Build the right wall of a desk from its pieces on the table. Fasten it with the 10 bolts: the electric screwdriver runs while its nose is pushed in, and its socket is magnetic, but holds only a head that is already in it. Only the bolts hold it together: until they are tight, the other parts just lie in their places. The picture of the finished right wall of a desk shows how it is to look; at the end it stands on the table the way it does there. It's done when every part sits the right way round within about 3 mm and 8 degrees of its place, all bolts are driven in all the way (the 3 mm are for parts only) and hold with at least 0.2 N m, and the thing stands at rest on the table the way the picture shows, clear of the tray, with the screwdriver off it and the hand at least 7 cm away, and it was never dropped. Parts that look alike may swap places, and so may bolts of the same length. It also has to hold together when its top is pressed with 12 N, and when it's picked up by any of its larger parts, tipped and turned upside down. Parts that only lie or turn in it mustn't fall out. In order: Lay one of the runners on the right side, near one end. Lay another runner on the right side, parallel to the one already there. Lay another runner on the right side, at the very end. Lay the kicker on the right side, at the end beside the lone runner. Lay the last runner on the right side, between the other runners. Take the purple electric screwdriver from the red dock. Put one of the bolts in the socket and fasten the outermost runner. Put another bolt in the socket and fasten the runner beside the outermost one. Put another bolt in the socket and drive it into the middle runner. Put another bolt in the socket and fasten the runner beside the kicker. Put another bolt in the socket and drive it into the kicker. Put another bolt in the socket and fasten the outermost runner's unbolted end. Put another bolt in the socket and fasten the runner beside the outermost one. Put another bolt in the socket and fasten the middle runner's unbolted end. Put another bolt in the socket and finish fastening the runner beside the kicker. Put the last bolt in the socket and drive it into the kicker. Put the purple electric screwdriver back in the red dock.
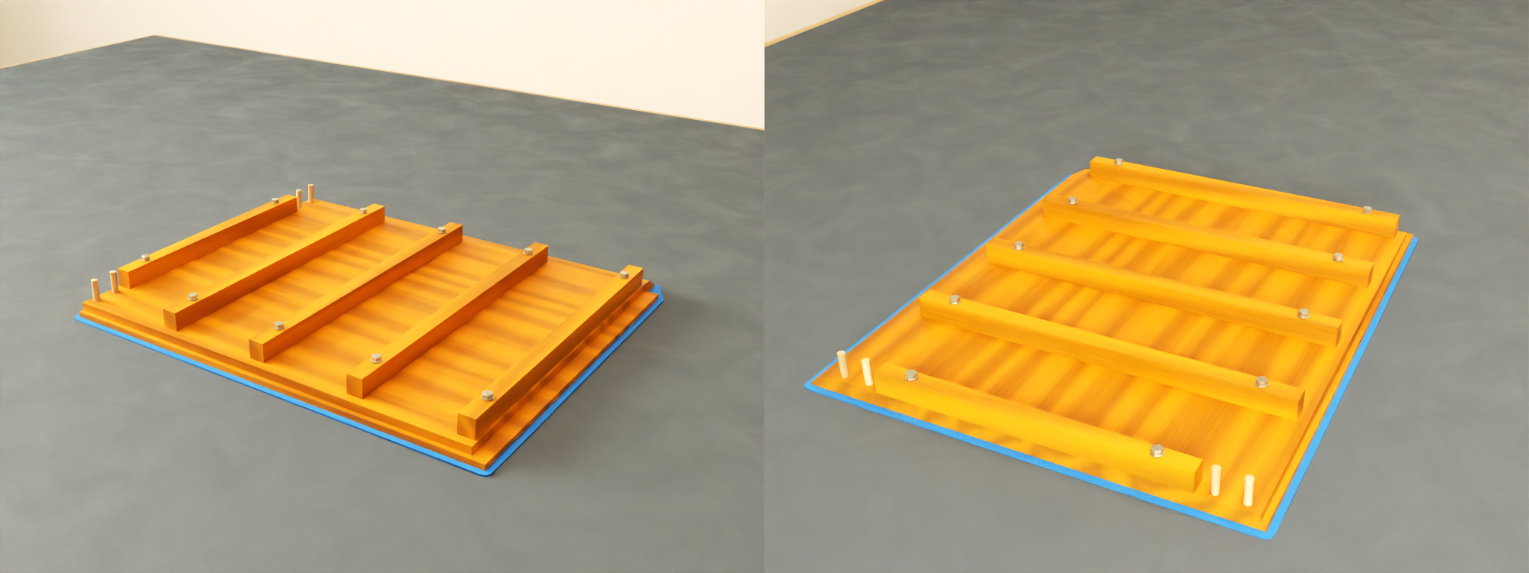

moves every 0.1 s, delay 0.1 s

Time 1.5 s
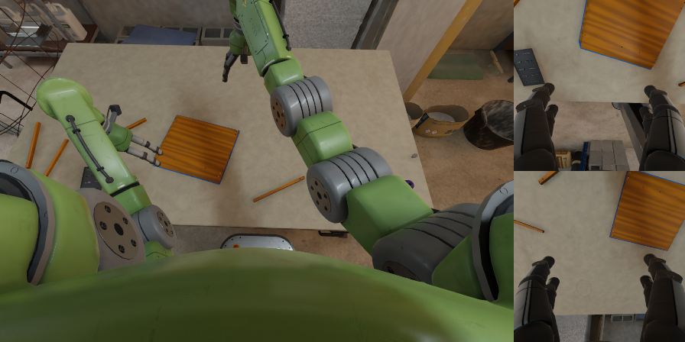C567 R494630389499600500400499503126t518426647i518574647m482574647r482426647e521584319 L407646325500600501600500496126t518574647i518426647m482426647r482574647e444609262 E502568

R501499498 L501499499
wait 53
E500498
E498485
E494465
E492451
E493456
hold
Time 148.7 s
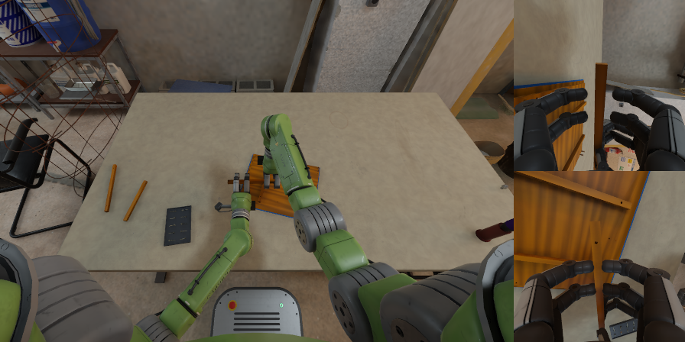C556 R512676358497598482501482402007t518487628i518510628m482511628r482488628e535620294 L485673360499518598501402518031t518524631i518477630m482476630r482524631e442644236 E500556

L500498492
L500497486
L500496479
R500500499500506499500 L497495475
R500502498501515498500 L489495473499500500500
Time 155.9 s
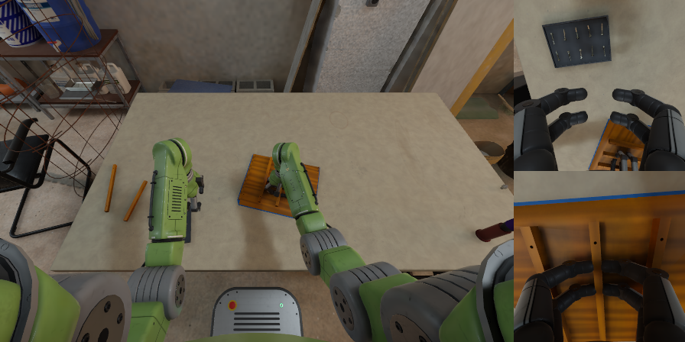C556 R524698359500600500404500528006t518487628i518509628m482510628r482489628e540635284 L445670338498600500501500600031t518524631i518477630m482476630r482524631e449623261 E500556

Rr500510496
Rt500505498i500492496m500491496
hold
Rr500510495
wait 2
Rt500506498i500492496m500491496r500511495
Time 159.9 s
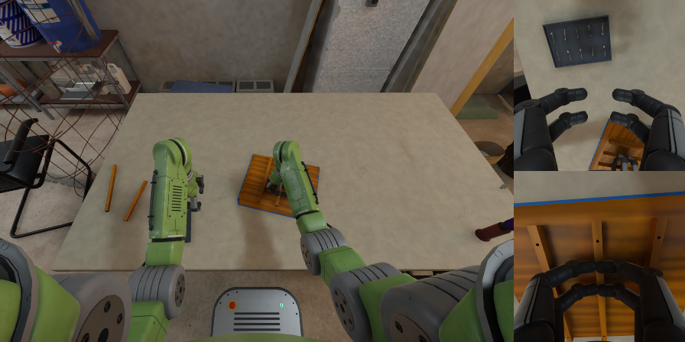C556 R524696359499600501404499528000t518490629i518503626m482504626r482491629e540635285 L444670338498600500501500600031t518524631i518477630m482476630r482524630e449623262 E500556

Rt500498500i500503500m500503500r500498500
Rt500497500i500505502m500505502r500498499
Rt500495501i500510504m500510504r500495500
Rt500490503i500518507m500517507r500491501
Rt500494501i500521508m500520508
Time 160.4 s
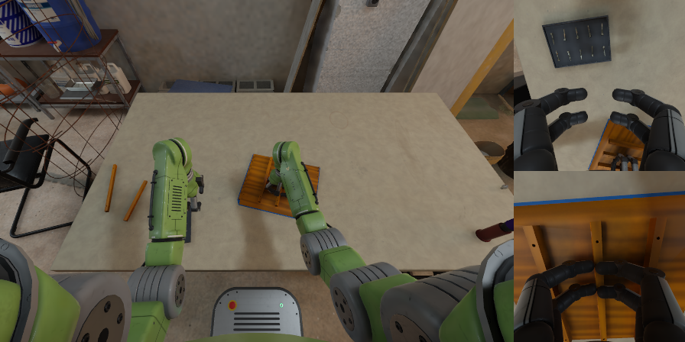C556 R524697359499600500404499528003t518486629i518504623m482505623r482488629e540635284 L445670338498600500501500600031t518524631i518477630m482476630r482524631e449623262 E500556

R501504497i500521508m500520509r500495501
Rt500501500i500507503m500517509
Ri500498500m500505503
Rm500499501
Rm500498501
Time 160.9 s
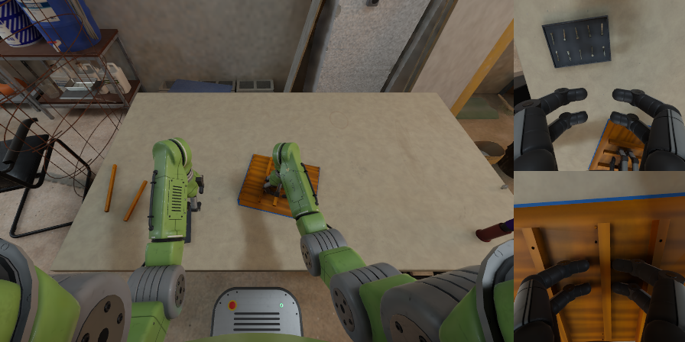C556 R524698358499600500404499528028t518480631i518524631m482525631r482480630e540635283 L444670338498600500501500600031t518524631i518477630m482476630r482524631e449623261 E500556

Ri500498500m500497501
Rm500496500
Rm500496500
Rm500496500
Rm500496500
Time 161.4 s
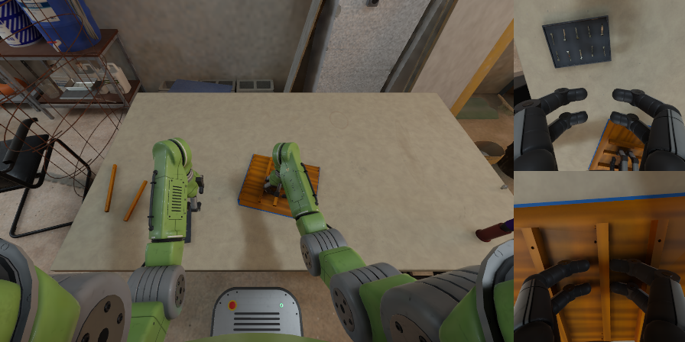C556 R524697358499600500404499528024t518480631i518520631m482523632r482480630e540635283 L445670338498600500501500600031t518524631i518477630m482476630r482524631e449623261 E500556

Rm500496499
hold
hold
hold
hold
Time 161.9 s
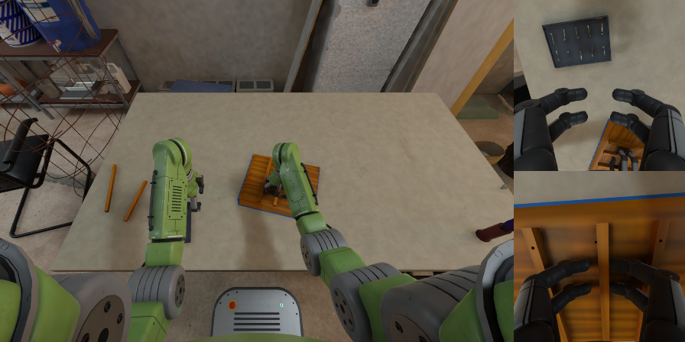C556 R524698358500600500404500528024t518480631i518520631m482520631r482480630e540635283 L445670337498600500501500600031t518524631i518477630m482476630r482524631e449623261 E500556

Rm500498499
hold
hold
hold
hold
hold
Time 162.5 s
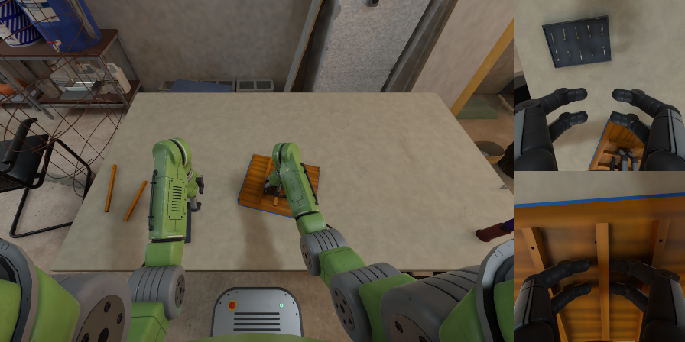C556 R524698358500600500404500528024t518480631i518520631m482520631r482480630e540635283 L445670337498600500501500600031t518524631i518477630m482476630r482524631e449623261 E500556

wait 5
Rm500499499
hold
hold
Rm500499500
hold
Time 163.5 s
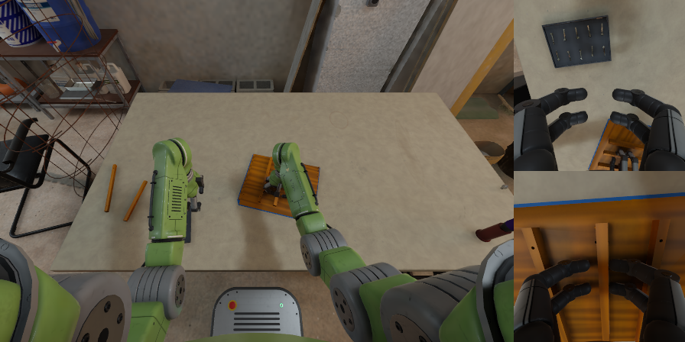C556 R524698358500600500404500528024t518480631i518520631m482520630r482480630e540635283 L445670337498600500501500600031t518524631i518477630m482476630r482524630e449623261 E500556

hold
hold
hold
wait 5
Rm500499501
hold
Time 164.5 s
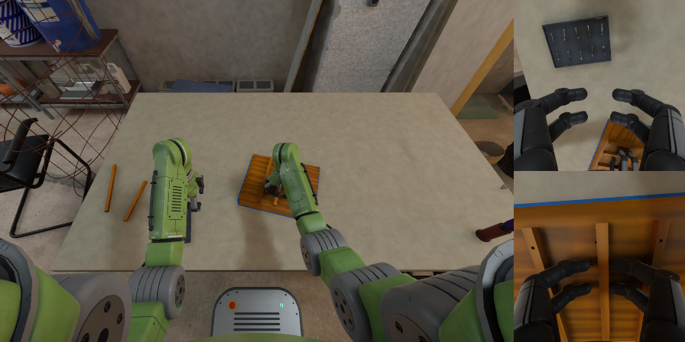C556 R524698358500600500404500528024t518480631i518520631m482520630r482480630e540635283 L445670337498600500501500600031t518524631i518477630m482476630r482524631e449623261 E500556

hold
Rm500499500
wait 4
Rm500499499
hold
hold
hold
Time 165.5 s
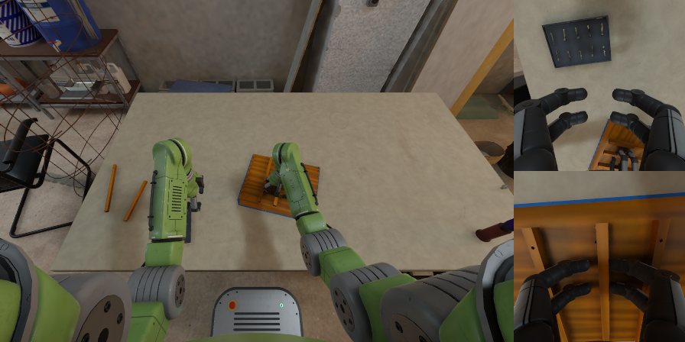C556 R524698358500600500404500528024t518480631i518520631m482520631r482480630e540635283 L445670337498600500501500600031t518524631i518477630m482476630r482524631e449623261 E500556

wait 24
Rm500498500
hold
hold
hold
Rm500499500
hold
hold
hold
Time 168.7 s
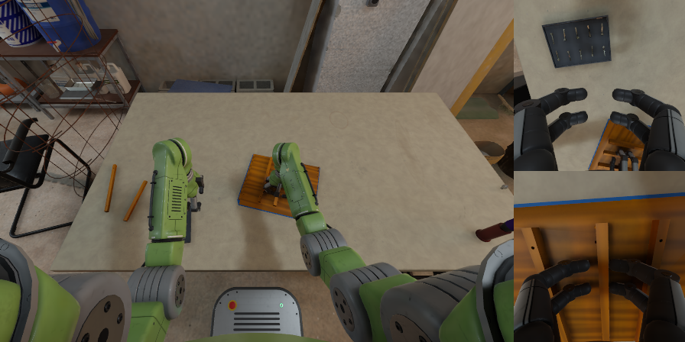C556 R524698358500600500404500528024t518480631i518520631m482520631r482480630e540635283 L445670337498600500501500600031t518524631i518477630m482476630r482524631e449623261 E500556

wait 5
Rm500499499
hold
hold
hold
hold
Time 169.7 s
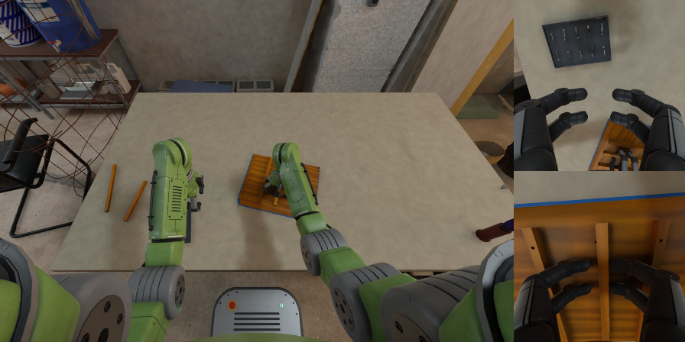C556 R524698358500600500404500528024t518480631i518520631m482520630r482480630e540635283 L445670337498600500501500600031t518524631i518477630m482476630r482524631e449623261 E500556

hold
hold
Rm500499500
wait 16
Rm500499501
hold
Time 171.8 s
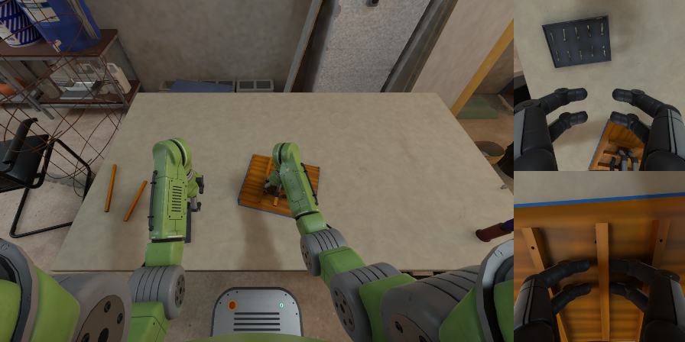C556 R524698358500600500404500528024t518480631i518520631m482520630r482480630e540635283 L445670337498600500501500600031t518524631i518477630m482476630r482524631e449623261 E500556

hold
Rm500499500
Rt500496500i500504500m500503500r500496501
R500498500m500504500
R499496499m500504499
